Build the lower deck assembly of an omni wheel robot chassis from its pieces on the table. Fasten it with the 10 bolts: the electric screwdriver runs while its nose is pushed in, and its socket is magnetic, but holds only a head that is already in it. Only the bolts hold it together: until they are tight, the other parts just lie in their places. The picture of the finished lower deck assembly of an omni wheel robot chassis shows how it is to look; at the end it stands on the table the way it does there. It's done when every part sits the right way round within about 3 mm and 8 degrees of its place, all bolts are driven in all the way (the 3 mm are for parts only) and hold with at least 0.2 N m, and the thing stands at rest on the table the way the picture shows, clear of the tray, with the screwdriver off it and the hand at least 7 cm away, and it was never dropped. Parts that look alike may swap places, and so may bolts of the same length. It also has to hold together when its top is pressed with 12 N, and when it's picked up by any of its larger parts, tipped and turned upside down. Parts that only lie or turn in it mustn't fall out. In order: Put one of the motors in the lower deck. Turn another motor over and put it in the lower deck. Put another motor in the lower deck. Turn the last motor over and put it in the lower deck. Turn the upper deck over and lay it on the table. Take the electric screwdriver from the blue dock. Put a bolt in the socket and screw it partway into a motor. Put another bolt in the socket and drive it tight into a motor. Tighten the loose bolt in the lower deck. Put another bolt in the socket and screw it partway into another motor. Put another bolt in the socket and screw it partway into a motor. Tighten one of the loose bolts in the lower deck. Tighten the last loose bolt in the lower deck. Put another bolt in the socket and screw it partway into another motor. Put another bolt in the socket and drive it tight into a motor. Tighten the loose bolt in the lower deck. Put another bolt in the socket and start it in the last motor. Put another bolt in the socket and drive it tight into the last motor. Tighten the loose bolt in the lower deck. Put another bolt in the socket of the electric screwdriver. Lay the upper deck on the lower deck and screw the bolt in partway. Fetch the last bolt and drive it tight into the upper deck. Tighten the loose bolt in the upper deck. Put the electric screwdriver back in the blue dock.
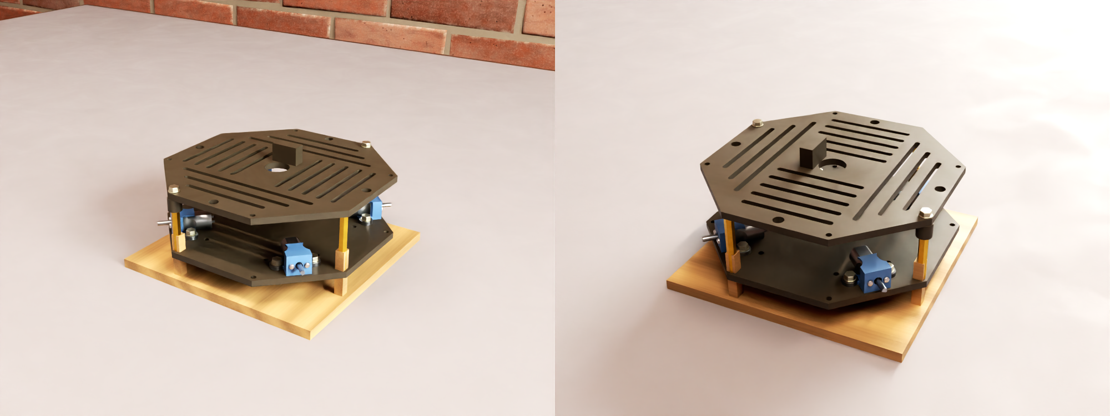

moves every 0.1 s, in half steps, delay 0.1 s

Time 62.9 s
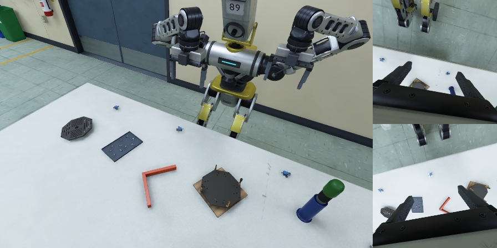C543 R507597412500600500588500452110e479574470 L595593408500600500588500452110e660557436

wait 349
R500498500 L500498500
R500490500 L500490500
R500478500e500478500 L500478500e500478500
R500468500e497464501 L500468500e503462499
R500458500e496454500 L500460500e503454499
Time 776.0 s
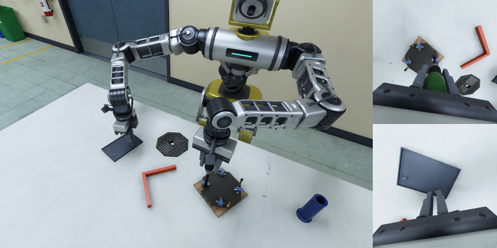C543 R449656390503600499516500599010e438591461 L525628338499600499413500549036e597578351

L500506500
L500510500
L499510497503500499500
L499508495
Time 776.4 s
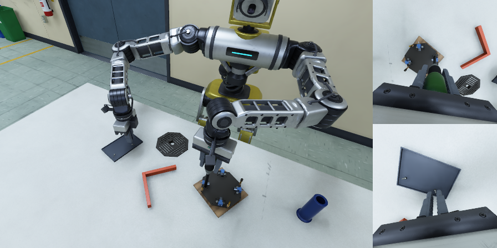C543 R449656390503600499516500599010e438591461 L525628338499600499413499549036e597578351

L499508495505500499500
L500508493505500499500
L499508495505500499500
L499508495
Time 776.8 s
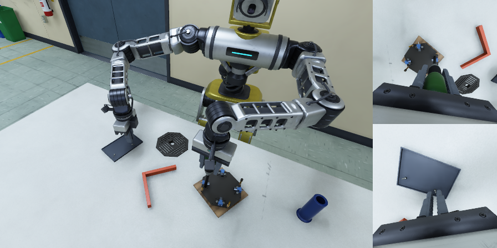C543 R449656390503600499516500599010e438591461 L525628337500600503413498549036e595578352

L499508497503500499500
L499508497
hold
hold
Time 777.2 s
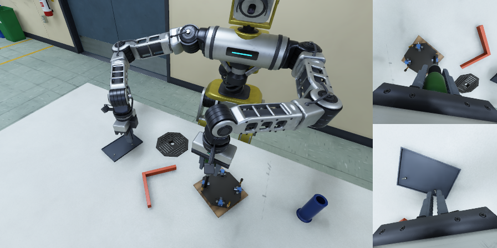C543 R449656390503600499516500599010e438591461 L525629336500600506412497548036e594578352

L500508500
hold
hold
hold
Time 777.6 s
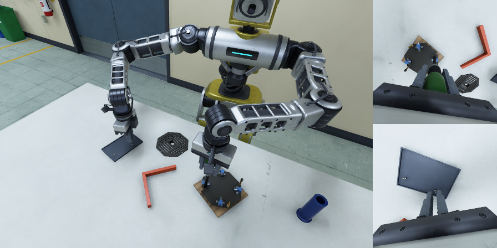C543 R449656390503600499516500599010e438591461 L525629336500600506412497548036e594578352

L500508500
hold
hold
L500508500
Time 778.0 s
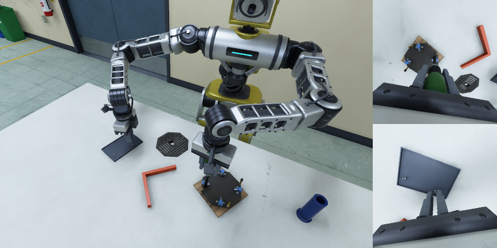C543 R449656390503600499516500599010e438591461 L525629336500600506413498548036e594578352

hold
hold
L500508500
hold
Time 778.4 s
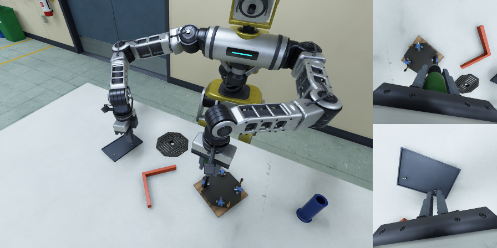C543 R449656390503600499516500599010e438591461 L525629336500600506412497547036e594578352

hold
hold
hold
hold
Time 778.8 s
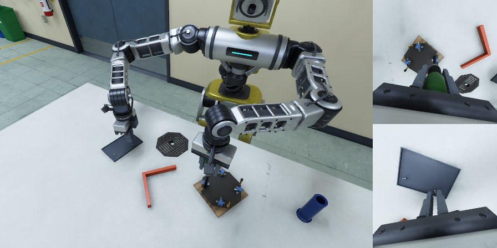C543 R449656390503600499516500599010e438591461 L525629336500600506412497548036e594578352

hold
L500510500
hold
L500508500
L500504500
L500500500
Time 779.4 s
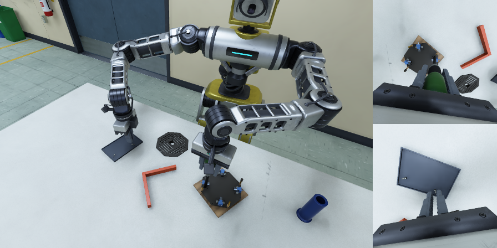C543 R449656390503600499516500599010e438591461 L525629336500600506412497548036e594578352

L500498500
L500498500
hold
hold
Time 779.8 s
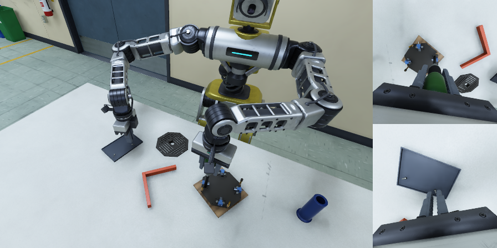C543 R449656390503600499516500599010e438591461 L525628336500600506412497548036e594578352

hold
hold
Le500490500
hold
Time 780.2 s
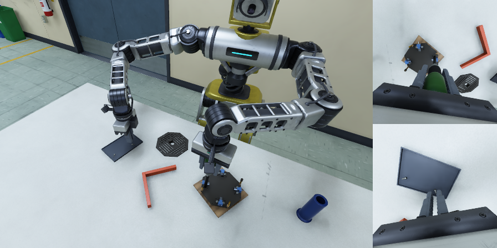C543 R449656390503600499516500599010e438590461 L525628336500600506412497548036e594577352

hold
hold
hold
hold
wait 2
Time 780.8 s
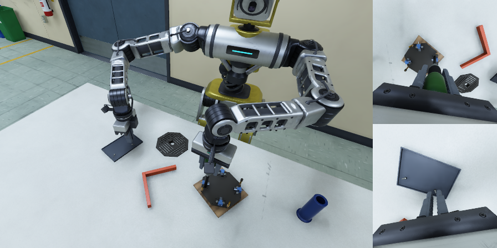C543 R449656390503600499516500599010e438590461 L525628336500600506412497548036e594577352

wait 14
R500502500
R500512500500506500500
R499526502500512500500
R499528502500510500500
R500522500500506500500
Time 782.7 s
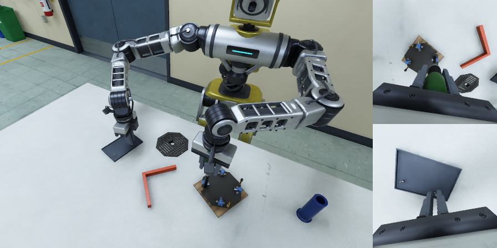C543 R449660390503600499521500598010e438591461 L525628336500600506412498548036e594577352

R500518500
R500516500
R500510500
R500504500500500500497
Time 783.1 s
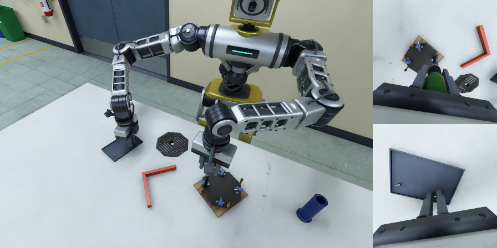C543 R449663390503600499523500597010e439592461 L525628336500600506412497548036e594577352

R500502500500500500506
hold
R500502500500500500506
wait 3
R499494502
R495486504
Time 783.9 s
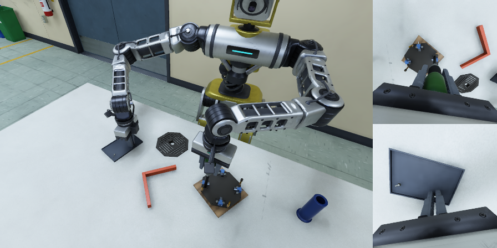C543 R449663390503600499523500597006e439592461 L525628336500600506412497548036e594577352

R488486509
R483498513
R488508512
R494514506
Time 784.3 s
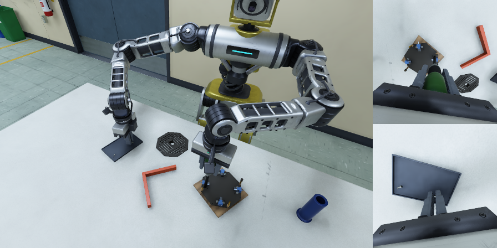C543 R447661392503600499523500597006e438591463 L525628336500600506412497548036e594577352

R499512502
R500504500500500500514
R500502500500500500503
R500500500
R503488499
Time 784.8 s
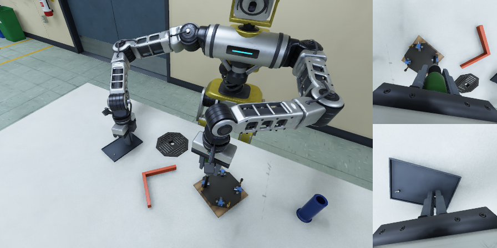C543 R446663393503600499523500597006e438591463 L525628336500600506413497548036e594577352

R508470498
R515464495
R522470495
R516482496
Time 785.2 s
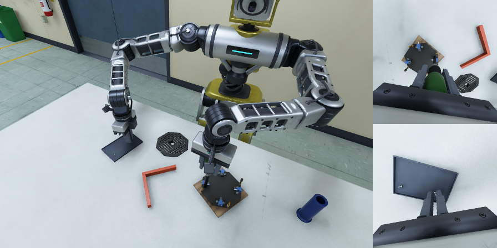C543 R449657392503600499523500597009e438589463 L525628336500600506413497548036e594577352

R508494498
hold
hold
Re509530505
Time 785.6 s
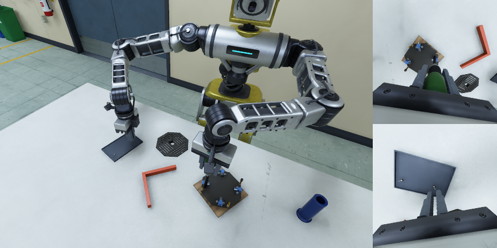C543 R450656392503600499523500597009e438589463 L525628336500600506413497548036e594577352

hold
hold
hold
hold
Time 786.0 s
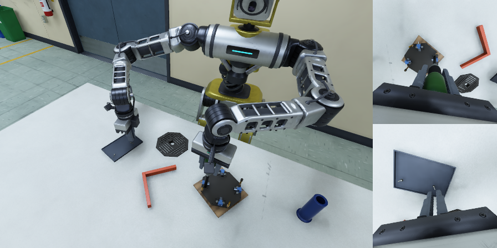C543 R450656392503600499523500597009e439593464 L525628336500600506413497548036e594576352

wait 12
R500506500
R503518499500496500500
R504528500500494500500
R503526499
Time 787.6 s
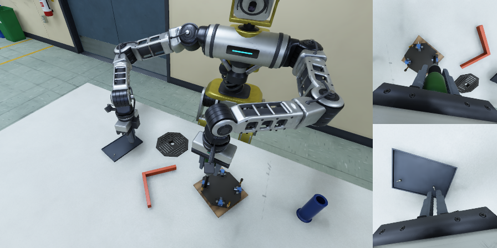C543 R451659392503600499521500598009e439594463 L525628336500600506413497548036e594576352

R500522500500498500500
R500518500
R500514500
R500508500
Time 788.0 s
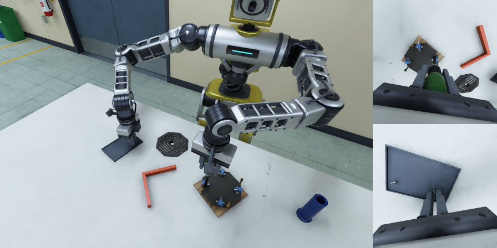C543 R451663392503600499520500598009e440596463 L525628336500600506413497548036e594576352

R500504500502500501497
hold
R500504500500500500497
hold
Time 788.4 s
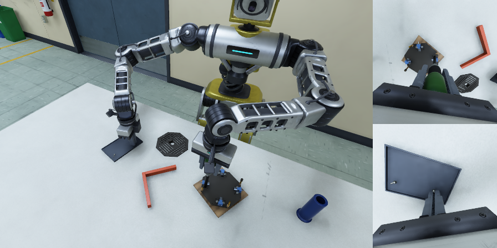C543 R451663392503600500520500598002e440596462 L525628336500600506413497548036e594576352

hold
R502504501500500500506
hold
hold
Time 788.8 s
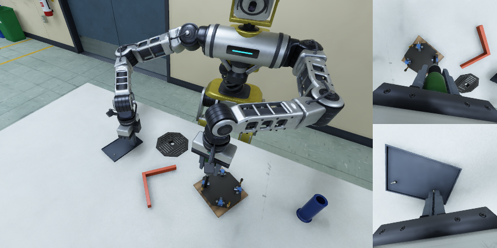C543 R451663392502600499520500598002e440596463 L525628336500600506413497548036e594576352

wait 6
Re503510502
hold
hold
hold
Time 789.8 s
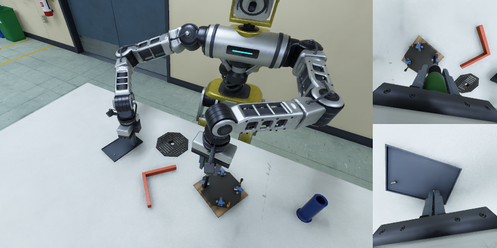C543 R451663392502600499520500598002e440597463 L525628336500600506413497548036e594577352

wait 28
R500502500 L500498500
Re499510502
hold
Re496516502 Le498514499
R500504500 L500500500
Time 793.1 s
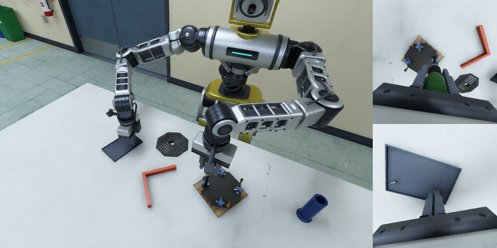C543 R451663392502600499520500598002e440598463 L525628336500600506413497548036e594577352

hold
hold
R501504503
hold
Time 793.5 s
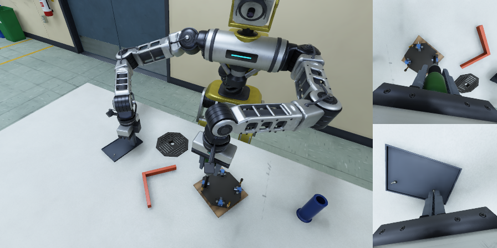C543 R451663392502600499520500598002e440600463 L525628336500600506412497548036e594579352

hold
hold
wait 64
R501500503501500498508
R499488502
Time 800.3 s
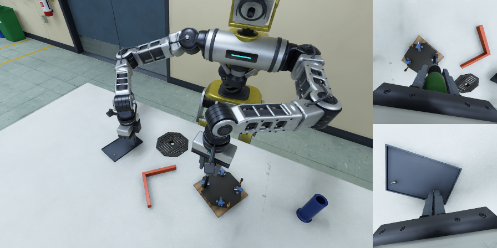C543 R451663392502600499520500598002e440600463 L525628336500600506413497548036e594579352

R501472498500496500500
R514464488499482495500
R526466476497468489500
R542476462496458488500
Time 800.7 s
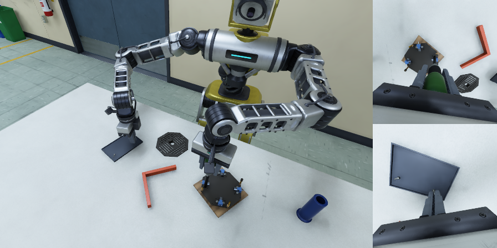C543 R452658391505600499514500599002e440599463 L525628336500600506412497548036e594579352

R553488450494454487500
R559492444490448485500
R557492443489444484500
R558492446485440482500
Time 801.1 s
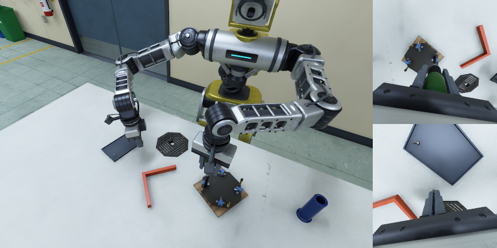C543 R463655381516599498478505597002e442604453 L525628336500600506413497548036e594579352

R561492445482434480500
R561492445476430478500
R559494444471426478500
R559492444466424479500
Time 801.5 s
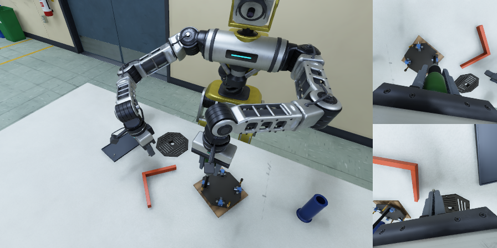C543 R478653367534594497432527568002e448609438 L525628336500600506413497548036e594579352

R560490443460422478500
R559488444456422476500
R560486447452424476500
R560486447448428478500
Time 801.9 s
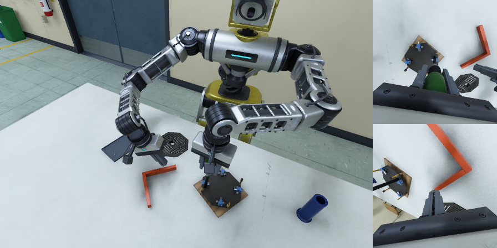C543 R491650355553585495416553507002e454612427 L525628336500600506413497548036e594579352

R559488444445432479500
R559488444442436479500
R558486446443440482500
R557488448445448483500
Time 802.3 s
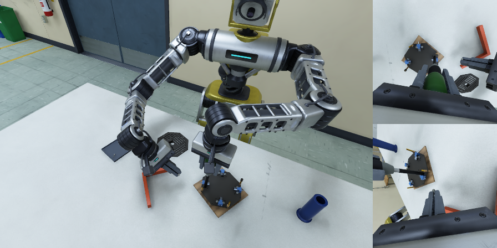C543 R503648344567574494434557451002e461614419 L525628336500600506413497548036e594579352

R557490448446454484500
R557494452448460485500
R558500458453464486500
R557512467456470488500
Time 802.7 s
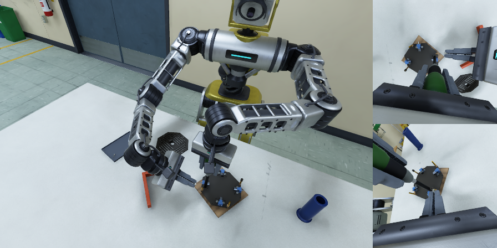C543 R516646333578562493465535413002e472614409 L525628336500600506413497548036e594579352

R557524476458474489500
R552534487463478492500
R545534495469482493500
R527528498484490495500
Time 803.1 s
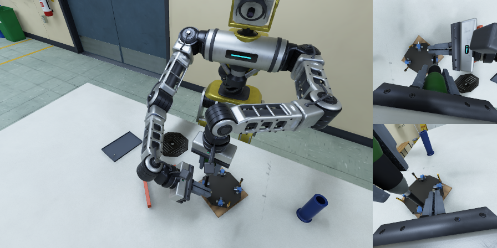C543 R530651327585551493489505401002e484615403 L525628336500600506413497548036e594579352

R510522499
R503518499
R503518499
hold
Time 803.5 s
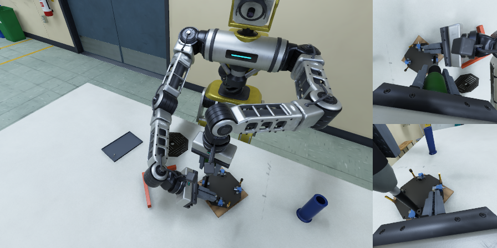C543 R532656327587550493492501400002e486616402 L525628336500600506413497548036e594579352

R500508500499500502500
hold
hold
hold
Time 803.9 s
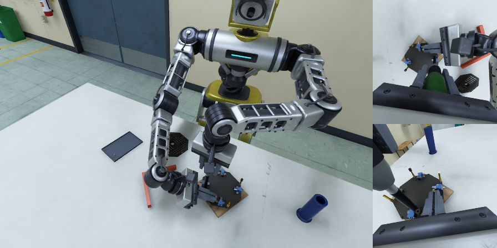C543 R532656327587549493492500400002e487615401 L525628336500600505413498548036e594579352

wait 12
R499510502 L498498499
R497514501 L499496497
L499492497
L501486498
L501482505493500500500
